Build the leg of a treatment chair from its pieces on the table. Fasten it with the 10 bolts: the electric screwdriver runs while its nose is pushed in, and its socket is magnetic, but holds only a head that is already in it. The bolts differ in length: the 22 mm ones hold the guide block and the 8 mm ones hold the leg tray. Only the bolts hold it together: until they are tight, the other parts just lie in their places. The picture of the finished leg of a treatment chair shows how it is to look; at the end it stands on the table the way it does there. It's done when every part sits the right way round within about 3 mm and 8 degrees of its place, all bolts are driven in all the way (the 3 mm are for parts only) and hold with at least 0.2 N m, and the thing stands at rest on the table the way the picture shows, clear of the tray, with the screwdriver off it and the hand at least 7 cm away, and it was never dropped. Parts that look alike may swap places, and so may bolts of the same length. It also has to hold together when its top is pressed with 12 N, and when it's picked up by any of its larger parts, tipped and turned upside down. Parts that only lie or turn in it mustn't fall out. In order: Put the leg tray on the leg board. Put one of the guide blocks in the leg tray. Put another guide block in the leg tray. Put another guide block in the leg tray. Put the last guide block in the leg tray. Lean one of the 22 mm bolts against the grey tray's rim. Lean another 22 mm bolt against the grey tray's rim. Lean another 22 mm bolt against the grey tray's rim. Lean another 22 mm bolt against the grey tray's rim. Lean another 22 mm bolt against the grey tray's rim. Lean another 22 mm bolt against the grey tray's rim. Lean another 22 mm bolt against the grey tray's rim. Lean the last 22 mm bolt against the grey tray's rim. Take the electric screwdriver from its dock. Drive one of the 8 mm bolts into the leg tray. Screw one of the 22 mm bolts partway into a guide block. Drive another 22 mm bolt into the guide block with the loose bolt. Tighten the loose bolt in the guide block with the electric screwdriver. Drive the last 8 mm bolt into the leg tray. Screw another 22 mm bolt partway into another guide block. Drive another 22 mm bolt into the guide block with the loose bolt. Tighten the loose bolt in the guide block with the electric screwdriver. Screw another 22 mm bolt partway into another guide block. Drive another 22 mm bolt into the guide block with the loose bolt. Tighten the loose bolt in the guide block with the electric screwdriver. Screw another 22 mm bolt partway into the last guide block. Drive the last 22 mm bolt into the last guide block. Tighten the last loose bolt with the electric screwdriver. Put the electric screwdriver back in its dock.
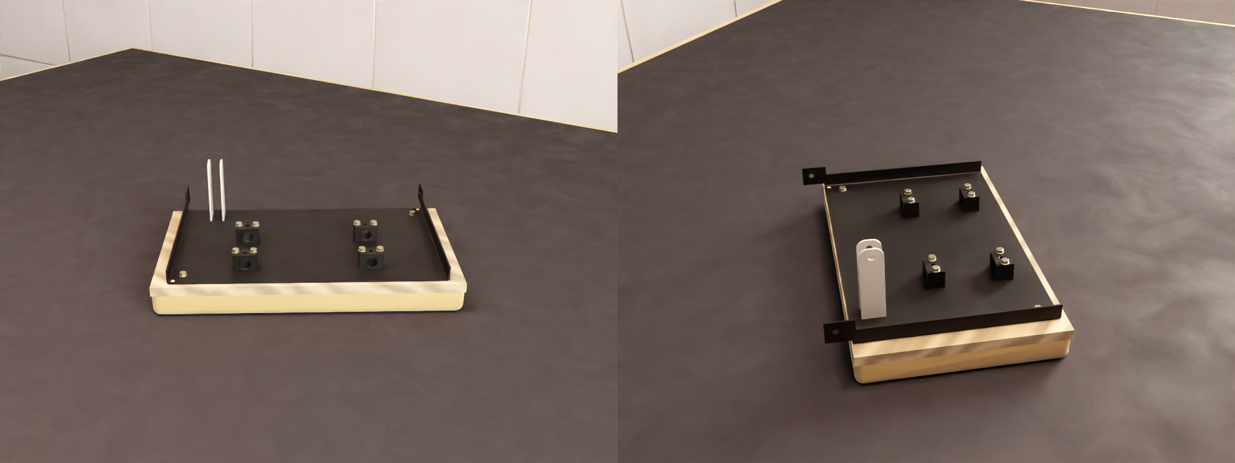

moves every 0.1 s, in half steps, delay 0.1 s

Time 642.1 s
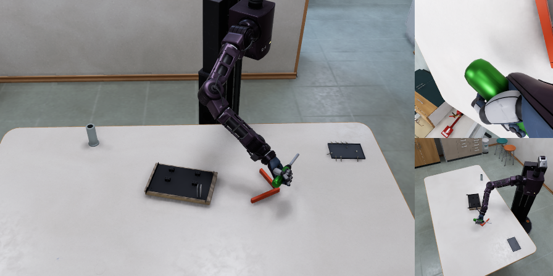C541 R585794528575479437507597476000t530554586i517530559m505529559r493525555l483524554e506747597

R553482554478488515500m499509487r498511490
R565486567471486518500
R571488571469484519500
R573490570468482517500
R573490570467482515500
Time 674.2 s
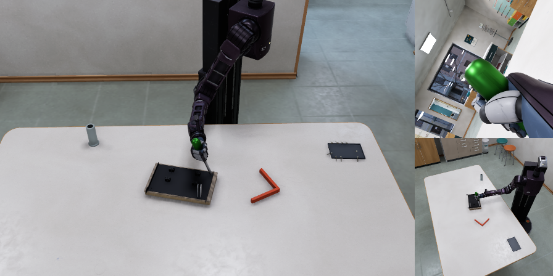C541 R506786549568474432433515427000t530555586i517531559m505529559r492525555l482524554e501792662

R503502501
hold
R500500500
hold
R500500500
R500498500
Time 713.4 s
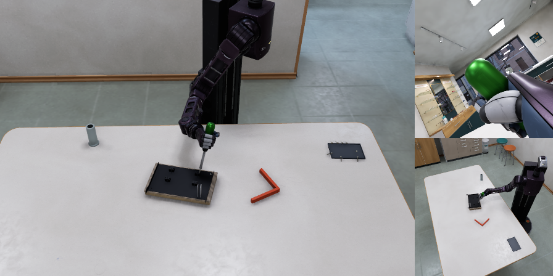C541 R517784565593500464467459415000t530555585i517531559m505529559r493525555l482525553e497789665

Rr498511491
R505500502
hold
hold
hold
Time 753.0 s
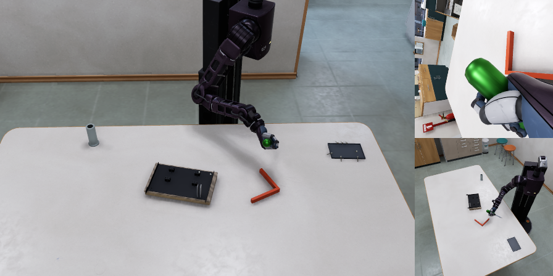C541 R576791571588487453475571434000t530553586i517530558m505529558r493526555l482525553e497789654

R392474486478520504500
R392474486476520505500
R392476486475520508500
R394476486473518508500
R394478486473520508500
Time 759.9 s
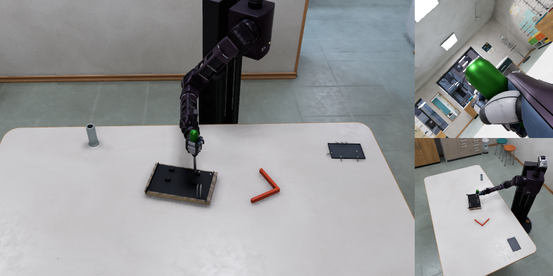C541 R502783553574488434433487427000t530553586i517530558m504529558r493526555l482525553e487782665

Rr498510491
R503500501
hold
hold
Rr499510491l500508487
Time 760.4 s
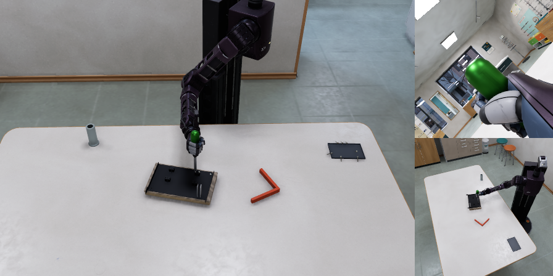C541 R502784553574489434433487427000t530553586i517530558m504529558r492526555l482525553e487782665

hold
hold
Rm500510491
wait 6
R503500501r499510490
R504502499
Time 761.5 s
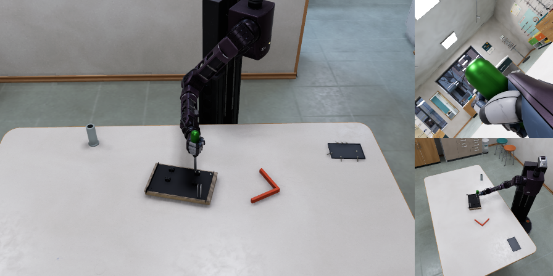C541 R502784553574489434433487427000t530553586i517530558m504529558r492526555l482525553e487782665

hold
hold
R503500501
hold
hold
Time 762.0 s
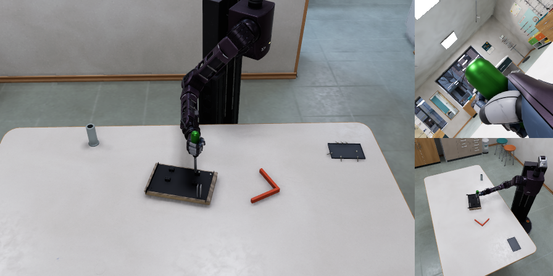C541 R502784552574490434433487427000t530553586i517530558m504529558r493526555l482525553e487782665

hold
hold
hold
Rm500510490
hold
hold
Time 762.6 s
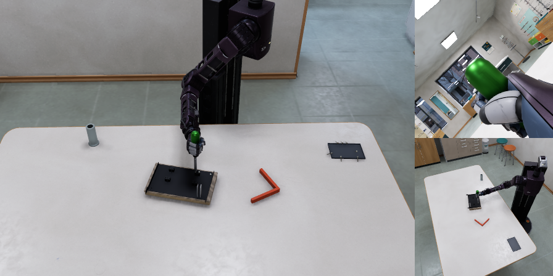C541 R502784552574490434433487427000t530553586i517530558m505529558r493526555l482525553e487782665

hold
Re486488497
hold
hold
hold
hold
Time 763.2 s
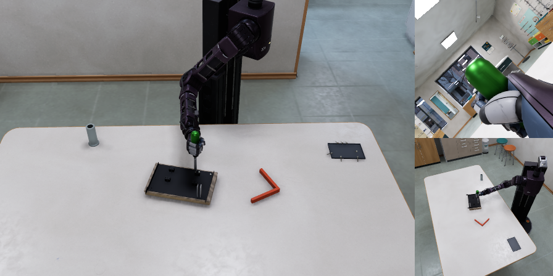C541 R502784552574490434433487427000t530553586i517530558m505529558r493526555l482525553e485781664

Rm500510491
hold
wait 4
R503502501
R502504499
hold
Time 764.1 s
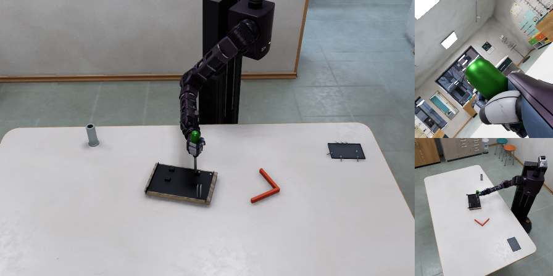C541 R502784553574490434433487427000t530553586i517530558m505529558r493526555l482525553e485781664

R504504499
R504506499
hold
hold
R503504501
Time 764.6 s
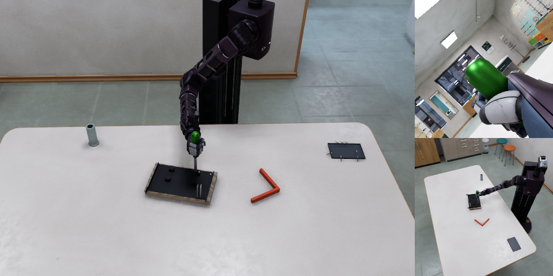C541 R503785552574490434433487427000t530553586i517531558m505529558r493526555l482525553e485781664

hold
R502506499m499510491l500508486
hold
hold
R502504499
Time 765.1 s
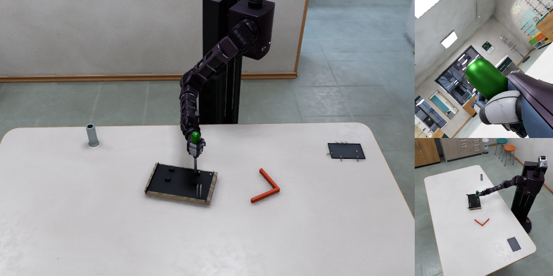C541 R503785552574491434433486427000t530553586i517531558m504529558r493526555l482525553e485781664

hold
R503506501r498510491
hold
hold
R503504501
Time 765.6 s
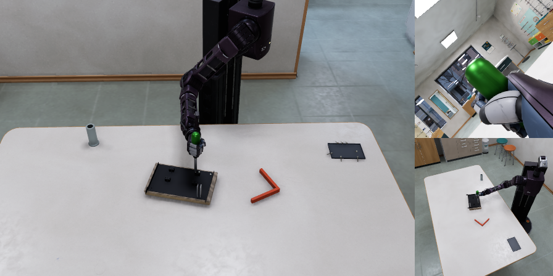C541 R503785552574491434433486427000t530553586i517530558m504529558r492526555l482525553e486781664

R501504502
hold
R500506500
hold
hold
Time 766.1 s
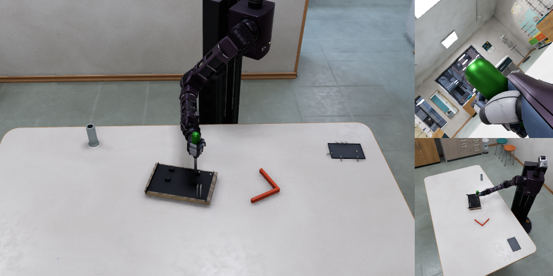C541 R503785552574490434433486427000t530553586i517530558m504529558r492526555l482525553e486781664

R502504499m500510490
hold
Rr499510490
Rl501509487
hold
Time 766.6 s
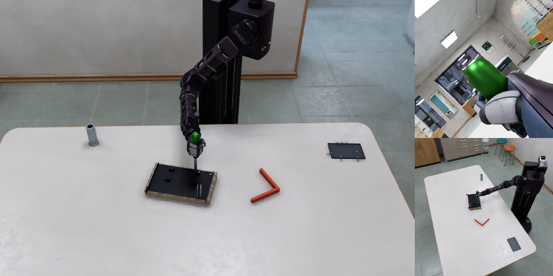C541 R503785552574491434433486427000t530553586i517530558m505529558r492526555l482525553e486781664

Ri500509488
hold
hold
hold
R502504499l500508487
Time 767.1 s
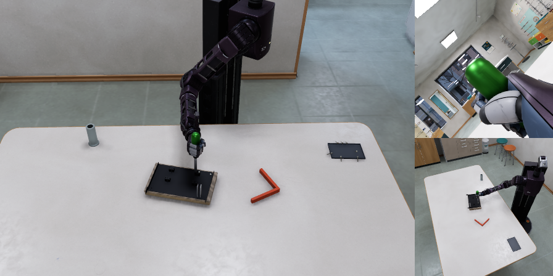C541 R503786552574491434433486427000t530554586i516531558m505529558r492526555l482525553e486781664

R502506499r499510491
hold
hold
Rl500508487
Ri501509488
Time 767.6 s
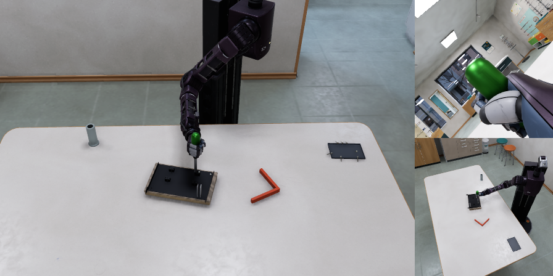C541 R503786552574491434433486427000t530554586i516531558m505529558r493526555l482525553e486781664

R503504501
hold
R503506501
hold
Rm499510491
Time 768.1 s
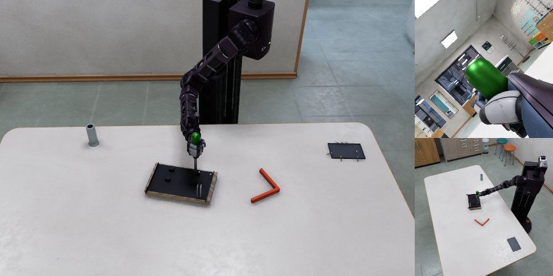C541 R503786552574491434433486427000t530554586i517531558m505529558r493526555l482525553e486781664

hold
hold
hold
R500506500l499508487
Rm500510491
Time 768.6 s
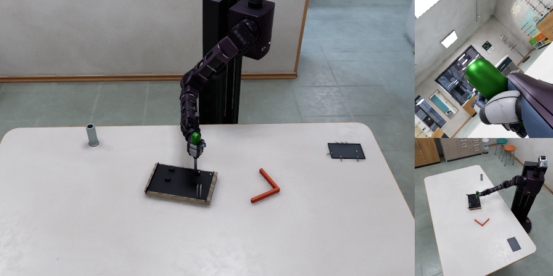C541 R503786552574491434433486427000t530554586i517531558m504529558r493526555l482525553e486781664

Rr498510490
R502504499
hold
R502506499
Rl500509487
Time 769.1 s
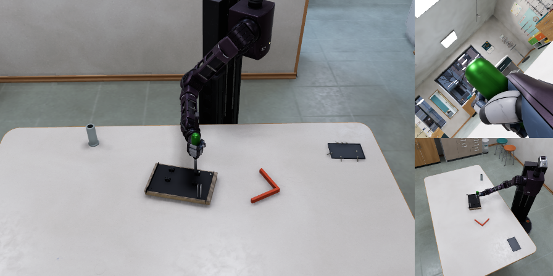C541 R503786552574491434433486427000t530554586i517531558m505529558r492526555l482525553e486781664

hold
hold
Rl501509487
Rl500509487
Rr499510491
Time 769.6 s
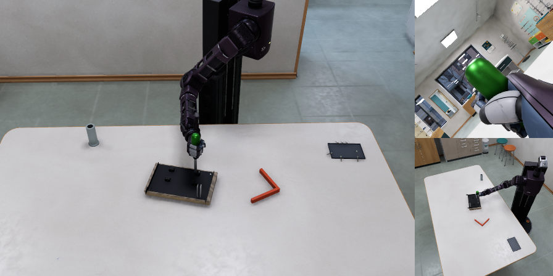C541 R503787552575491434434487426000t530554586i517530558m505529558r492526554l482525553e486781664

hold
hold
R502506499
hold
hold
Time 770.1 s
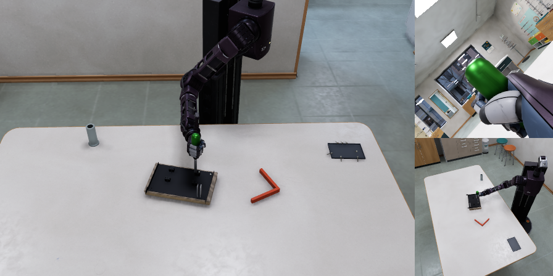C541 R503787552574491434433486427000t530554586i517531558m505529558r493526555l482525553e486781664

hold
hold
hold
hold
hold
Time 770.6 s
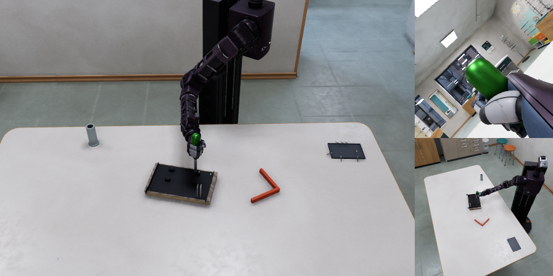C541 R503787552574491434433486427000t530554586i517531558m505529558r493526555l482525553e486782664

hold
hold
hold
R501506502
Rm500510490
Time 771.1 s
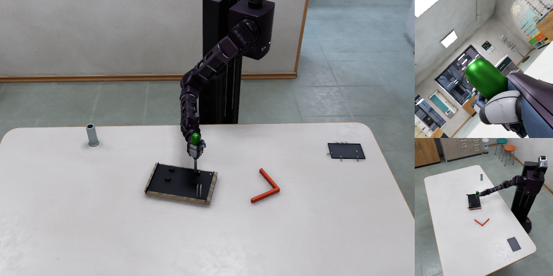C541 R503787552574491434433486427000t530554586i517531558m505529558r493526555l482525553e486782664

hold
R502506499
Ri501508487
hold
hold
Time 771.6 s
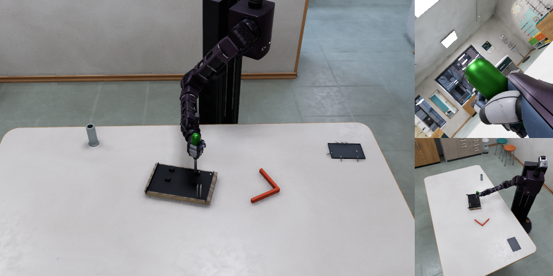C541 R503787552574491434433486427000t530554586i517531558m505529558r493526555l482525553e486782664

Re461460487
hold
hold
hold
R501502502497498499500m499510491
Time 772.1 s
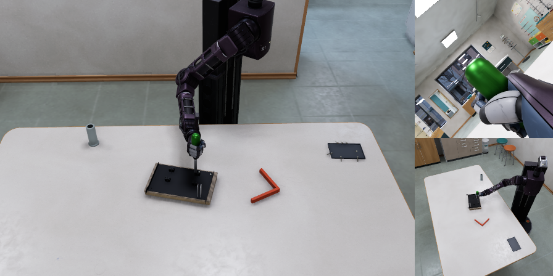C541 R503787552574491434433486427000t530554586i517530558m505529558r493526555l482525553e481776662

R500498504497494499500r498510491
R500492504499492498500
R499490503499494498500
R501488502
R501484504
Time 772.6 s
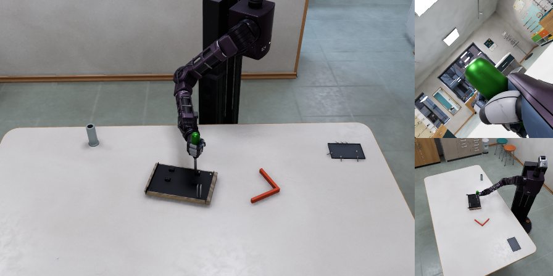C541 R503786553577490437436487424000t530554586i517530558m504529558r492526555l482525553e478773662

R503482503
hold
hold
hold
hold
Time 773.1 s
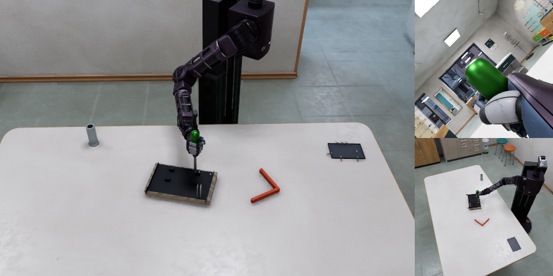C541 R502784553577489437436486424000t530554586i517530558m504529558r492526555l482525553e478773662

R503496501r499510491
Ri500509488
hold
hold
Rr499510490l499508486
hold
Rm500510490
Rl500508486
hold
hold
hold
hold
Ri501509488
Rm500510491
Rl501509486
hold
hold
hold
hold
hold
hold
hold
hold
hold
hold
hold
hold
hold
Rl500508486
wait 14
Rm499510491
R504498500
R513498499
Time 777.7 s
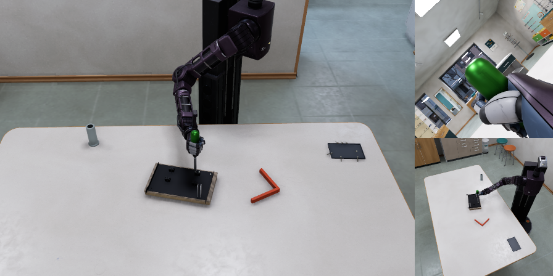C541 R502783553577489437436486424000t530554586i517530558m505529558r493526555l482525553e478773662

R519496499
R523496498
R518496497
R514498497
hold
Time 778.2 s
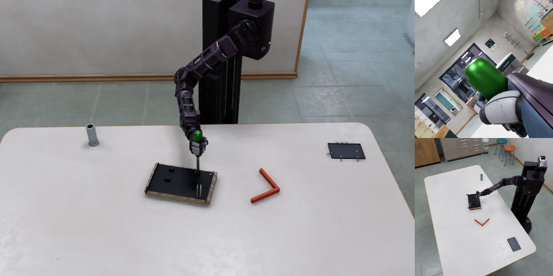C541 R506783552577489437436486424000t530554586i517530558m504529558r493526555l482525553e479775662

hold
hold
Ri501509488m500510491
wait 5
Rr498510491
hold
hold
hold
hold
Rr499510491
hold
R503502501
R505506502
R507508502
R506508500
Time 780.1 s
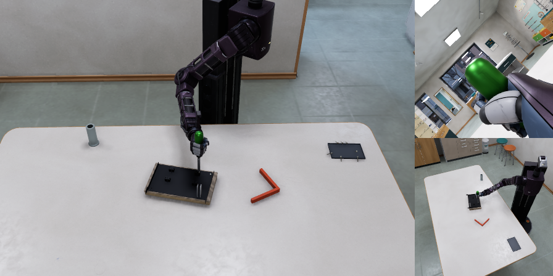C541 R506784552577489437436486424000t530554586i517530558m505529558r492526555l482525553e480775662

R504508500
R504512499
R504510499
hold
Rr499510490
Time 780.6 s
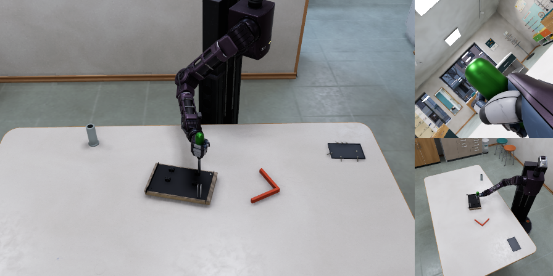C541 R507786552577490437436486424000t530554586i517531558m505529558r492526555l482525553e480776661

R502506499l500508487
hold
R502506499
R502506499m500510490
R504506499
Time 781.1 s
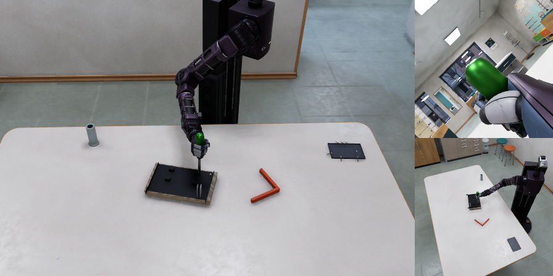C541 R507786552577491437436486424000t530554586i517531558m505529558r493526555l482525553e480776661

R504506500
hold
R503506503
R501506504
R501506502
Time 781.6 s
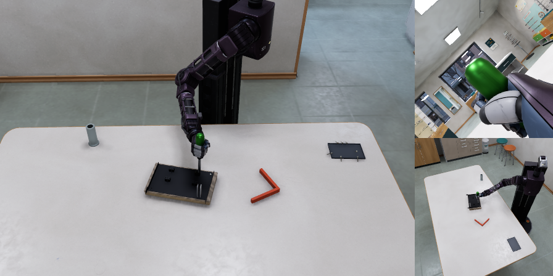C541 R507786552577491437436486424000t530554586i517531558m505529558r493526555l482525553e480776661

R500506500
hold
R502506499
R502508499
hold
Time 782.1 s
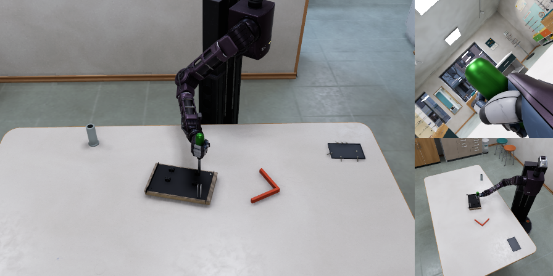C541 R507786552577490437436486424000t530554586i517531558m505529558r493526555l482525553e480776661

hold
Ri501508487
Rm499510491
hold
Rr498510491
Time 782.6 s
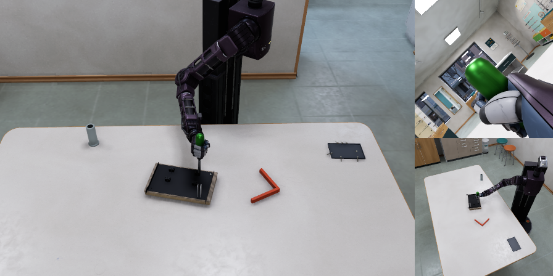C541 R507786552577491437436486424000t530554586i517530558m505529558r493526555l482525553e480776661

R503506501
hold
hold
R502508499
hold
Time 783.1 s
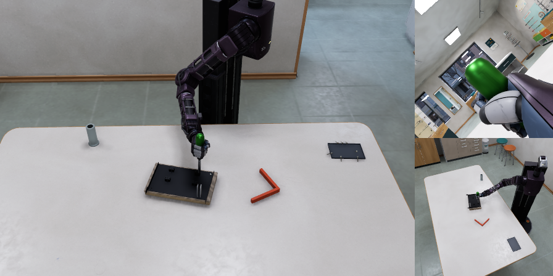C541 R507787552577491437436486424000t530554586i517530558m504529558r492526555l482525553e481776661

R502506499i500509488
hold
hold
hold
R503508501
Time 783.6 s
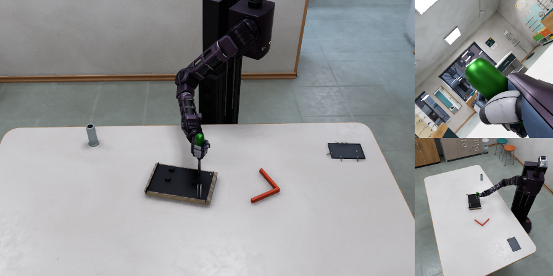C541 R507787552577491437437486424000t530553586i516530558m504529558r492526555l482525553e480776661

Rm500510491
hold
hold
hold
R500506500r499510490
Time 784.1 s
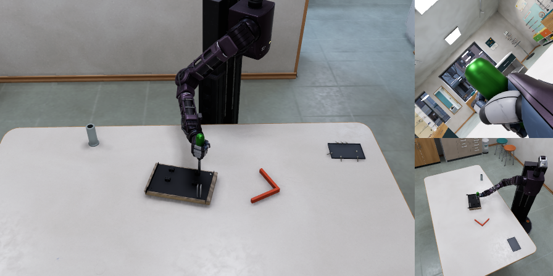C541 R507787552577491437437486424000t530553586i516530558m505529558r492526555l482525553e480776661

hold
hold
R501506502499500498500
R499500503499496498500
R498494505499492498500
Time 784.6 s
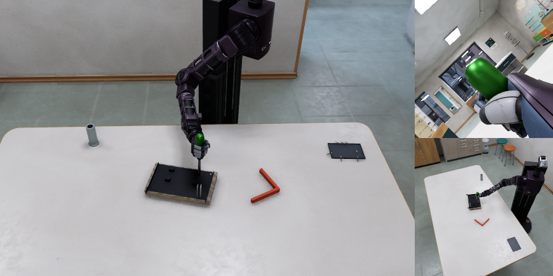C541 R507787552577491437437486424000t530553586i516530558m505529558r492526555l482525553e480776661

R498492505499492498500
R500492504
R501488502i501509488
R503482503
hold
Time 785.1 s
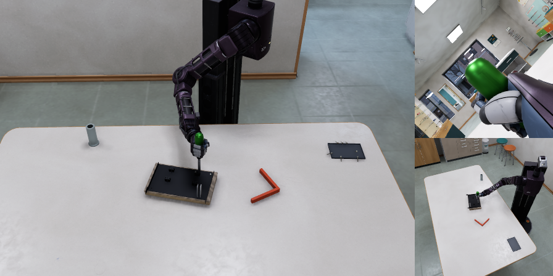C541 R507785553580489440439487422000t530553586i516530558m505529558r492526555l482525553e478773661

Rr499510491
hold
hold
hold
Rl500509487
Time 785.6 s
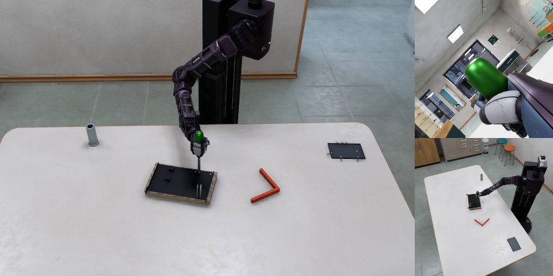C541 R507784553580490441440486421000t530553586i517530558m505529558r493526555l482525553e477772661

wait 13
Rl500508486
hold
Rr498510490
hold
hold
hold
hold
hold
Rr499510490
Rm499510490
hold
hold
hold
hold
hold
hold
Rm500510491
hold
hold
hold
Rl501509486
hold
hold
hold
hold
hold
Rl500508486
hold
hold
hold
hold
hold
hold
Rr499510491
hold
hold
Rl500508486
hold
hold
hold
hold
hold
hold
hold
hold
Rm500510490
hold
Rr499510490
hold
hold
Rm500510491
hold
hold
hold
hold
hold
hold
hold
hold
hold
hold
hold
Rr498510491
hold
Rm499510491
hold
hold
hold
hold
hold
hold
Rr499510490
hold
hold
hold
hold
hold
Ri500509488
hold
Rm500510491
hold
hold
hold
hold
Ri501509488
hold
hold
hold
hold
hold
hold
hold
hold
hold
hold
hold
hold
Rm500510490
hold
hold
hold
hold
Rr499510491
hold
hold
hold
hold
hold
hold
hold
Rm499510491
hold
hold
hold
hold
hold
hold
hold
Rm500510491
hold
hold
hold
hold
Rr499510490
hold
hold
hold
hold
hold
hold
hold
hold
Rr498510490
hold
hold
Ri501509488
R517492504501496502500
R535486512501492502500
R562486521500488500500
R586494529500482500500
R603500533501478502500
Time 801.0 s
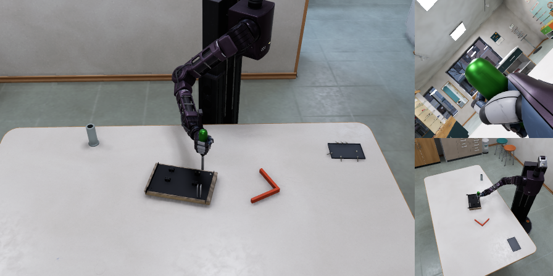C541 R513782555582490444443486419000t530553586i517530558m505529558r492526555l482525553e478772662

R606502536501476502500
R607502538500476500500r499510491
R609502537500474500500
R611502538501474502500
R609502537501476502500
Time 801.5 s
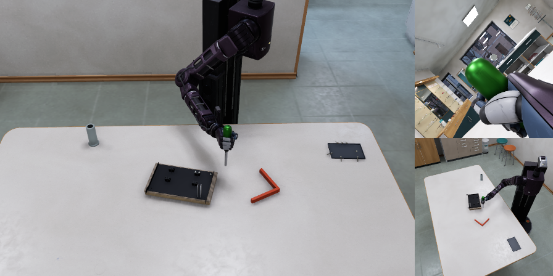C541 R538783564591489460459487410000t530553586i517530558m505529558r492526555l482525553e481776662

R608502535501476502500
R608504535501476502500
R607504533501474502500
R610504534501474502500
R610504534499476503500
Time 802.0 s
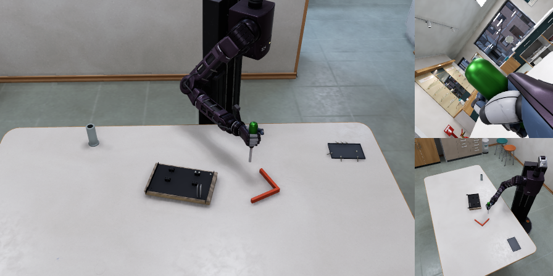C541 R564784573597489479478487403000t530553586i517530558m505529558r492526555l482525553e487781657

R610506534499476503500l501509487
R610508534501476502500
R607508533501476502500
R607508533501476502500
R606508536499476503500
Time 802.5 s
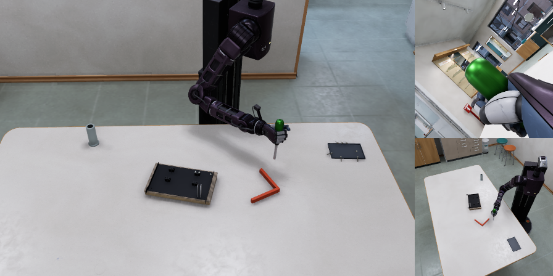C541 R590785582599489499497487401000t530553586i517531558m505529558r492526555l482525553e497787648

R608508535499476503500
R606506534501476502500m500510490l500508486
R607504533501474502500
R608506535501474502500r499510490
R610504534499476503500
